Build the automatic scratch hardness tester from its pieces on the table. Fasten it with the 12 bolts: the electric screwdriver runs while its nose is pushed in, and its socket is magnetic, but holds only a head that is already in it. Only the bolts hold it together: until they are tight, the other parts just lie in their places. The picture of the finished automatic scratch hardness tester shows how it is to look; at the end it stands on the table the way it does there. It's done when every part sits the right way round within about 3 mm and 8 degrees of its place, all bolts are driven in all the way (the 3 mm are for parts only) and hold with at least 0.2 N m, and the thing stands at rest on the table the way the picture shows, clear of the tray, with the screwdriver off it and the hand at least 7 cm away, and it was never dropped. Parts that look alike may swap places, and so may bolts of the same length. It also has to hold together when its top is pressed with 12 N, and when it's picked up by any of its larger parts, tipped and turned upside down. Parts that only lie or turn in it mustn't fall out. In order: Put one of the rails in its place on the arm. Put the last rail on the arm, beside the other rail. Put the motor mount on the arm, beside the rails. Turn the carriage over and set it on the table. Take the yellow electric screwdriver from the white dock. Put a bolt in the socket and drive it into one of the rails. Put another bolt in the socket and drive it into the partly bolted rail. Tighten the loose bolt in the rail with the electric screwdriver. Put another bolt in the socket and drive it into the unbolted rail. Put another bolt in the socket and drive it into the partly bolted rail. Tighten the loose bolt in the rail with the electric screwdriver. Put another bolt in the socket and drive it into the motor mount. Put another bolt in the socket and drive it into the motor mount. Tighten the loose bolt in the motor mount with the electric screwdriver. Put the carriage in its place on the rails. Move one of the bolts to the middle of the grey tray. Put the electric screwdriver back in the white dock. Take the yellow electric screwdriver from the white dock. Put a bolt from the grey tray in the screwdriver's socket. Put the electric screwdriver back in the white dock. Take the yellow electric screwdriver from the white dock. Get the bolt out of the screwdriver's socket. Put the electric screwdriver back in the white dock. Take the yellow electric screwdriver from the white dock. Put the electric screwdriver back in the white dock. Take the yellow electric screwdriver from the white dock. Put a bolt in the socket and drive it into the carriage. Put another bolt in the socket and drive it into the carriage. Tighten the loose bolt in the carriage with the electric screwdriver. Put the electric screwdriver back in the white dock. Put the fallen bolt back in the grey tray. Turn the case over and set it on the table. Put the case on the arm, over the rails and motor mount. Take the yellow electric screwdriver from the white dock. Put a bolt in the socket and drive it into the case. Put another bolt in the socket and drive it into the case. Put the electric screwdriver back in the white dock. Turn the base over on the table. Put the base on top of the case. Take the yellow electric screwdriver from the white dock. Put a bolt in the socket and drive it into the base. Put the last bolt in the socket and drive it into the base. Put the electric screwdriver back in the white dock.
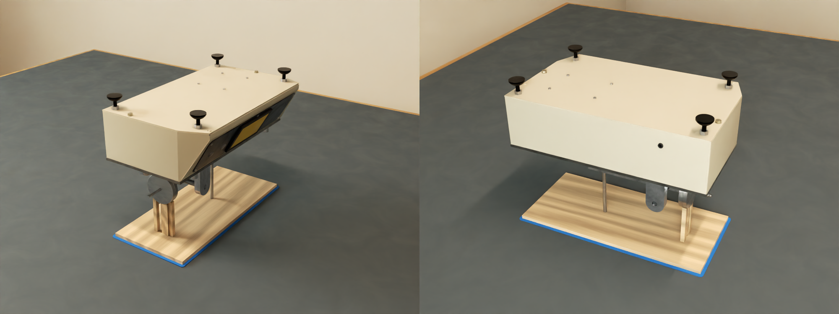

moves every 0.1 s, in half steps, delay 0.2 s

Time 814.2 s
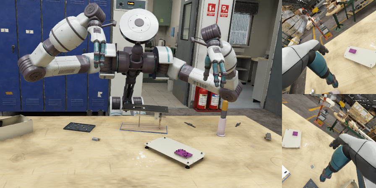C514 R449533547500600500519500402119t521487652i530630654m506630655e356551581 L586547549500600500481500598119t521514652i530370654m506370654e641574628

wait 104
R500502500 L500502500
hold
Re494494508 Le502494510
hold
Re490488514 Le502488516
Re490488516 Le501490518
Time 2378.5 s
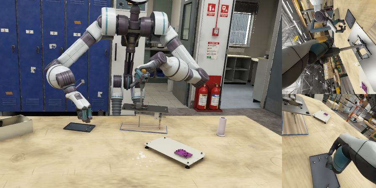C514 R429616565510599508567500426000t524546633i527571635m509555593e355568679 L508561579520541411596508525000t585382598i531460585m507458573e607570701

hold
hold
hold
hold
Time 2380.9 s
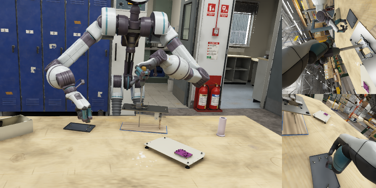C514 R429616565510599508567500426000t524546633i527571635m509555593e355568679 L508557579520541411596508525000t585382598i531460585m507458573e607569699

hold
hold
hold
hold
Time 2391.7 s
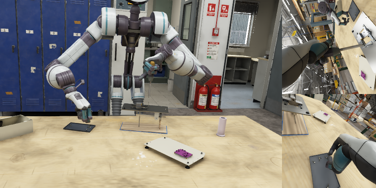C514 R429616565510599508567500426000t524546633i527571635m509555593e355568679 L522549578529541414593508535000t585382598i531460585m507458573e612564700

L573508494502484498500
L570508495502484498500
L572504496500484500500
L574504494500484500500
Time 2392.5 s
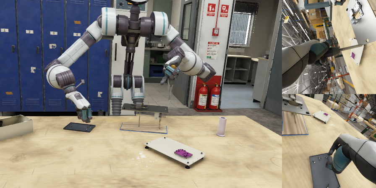C514 R429616565510599508567500426000t524546633i527571635m509555593e355568679 L554552576547542422584507555000t585382598i531460585m507458573e622561712

L574506494500484498500
L573506494500484498500
L573508494502484500500
L574510494502484500500
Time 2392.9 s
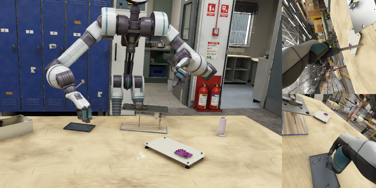C514 R429616565510599508567500426000t524546633i527571635m509555593e355568679 L570554574556542428577507564000t585382598i531460585m507458573e625559717

L575508492502484500500
L573508490502484500500
L571506491502484500500
L573506494502484500500
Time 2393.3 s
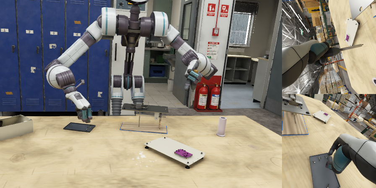C514 R429616565510599508567500426000t524546633i527571635m509555593e355568679 L587556573563543436569506572000t585382598i531460585m507458573e627557721

L572506496500484500500
L574506494500484500500
L573508492502484500500
L573506492502484500500
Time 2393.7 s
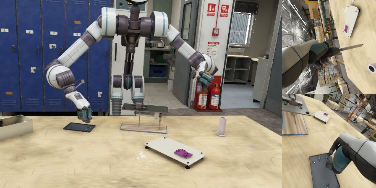C514 R429616565510599508567500426000t524546633i527571635m509555593e355568679 L602557572570543443560506579000t585382598i531460585m507458573e628556722

L571508491502484500500
L569508493500484500500
L560510493500486500500
L554510494502488500500
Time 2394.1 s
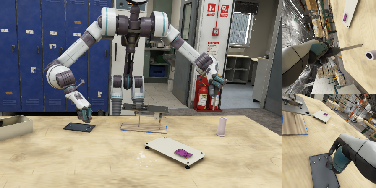C514 R429616565510599508567500426000t524546633i527571635m509555593e355568679 L618559570576543452551505586000t585382598i531460585m507458573e629556723

L544506496502492500500
L533506498500494502500
L520508500500496502500
L511506498500496500500
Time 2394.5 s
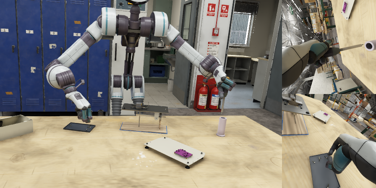C514 R429616565510599508567500426000t524546633i527571635m509555593e355568679 L629561569580543458544505590000t585382598i531460585m507458573e628556722

L504500499500498500500
hold
hold
hold
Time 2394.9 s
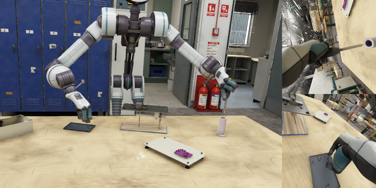C514 R429616565510599508567500426000t524546633i527571635m509555593e355568679 L632563569581543460542505590000t585382598i531460585m507458573e628556722

hold
hold
hold
hold
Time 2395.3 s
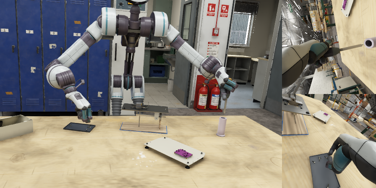C514 R429616565510599508567500426000t524546633i527571635m509555593e355568679 L632563569581543460542505590000t585382598i531460585m507458573e628556722

hold
hold
hold
hold
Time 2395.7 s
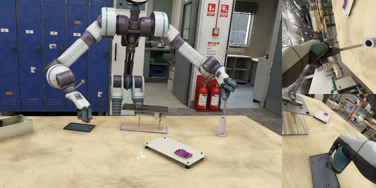C514 R429616565510599508567500426000t524546633i527571635m509555593e355568679 L632563569581543460542505590000t585382598i531460585m507458573e628556722

hold
hold
hold
hold
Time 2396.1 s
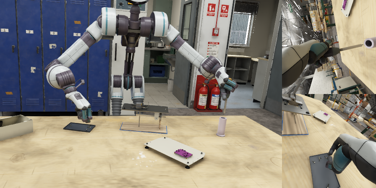C514 R429616565510599508567500426000t524546633i527571635m509555593e355568679 L632563569581543460542505590000t585382598i531460585m507458573e628556722

hold
hold
hold
hold
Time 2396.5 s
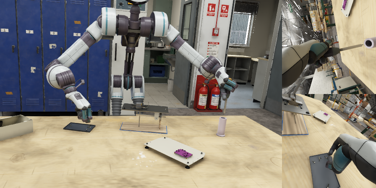C514 R429616565510599508567500426000t524546633i527571635m509555593e355568679 L632563569581543460542505590000t585382598i531460585m507458573e628556722

hold
hold
hold
hold
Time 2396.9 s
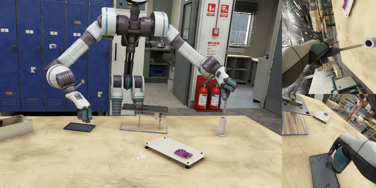C514 R429616565510599508567500426000t524546633i527571635m509555593e355568679 L632563569581543460542505590000t585382598i531460585m507458573e628556722

hold
hold
hold
hold
